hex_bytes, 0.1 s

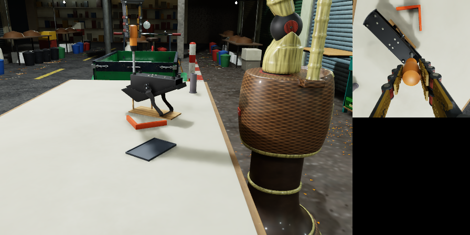R -183 47 1284, -1 100 0, -92 0 -38, 36. Base. Camera 400, 0 31 95, 100 -1 0

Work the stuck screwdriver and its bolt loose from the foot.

800800800800800800D86800800800
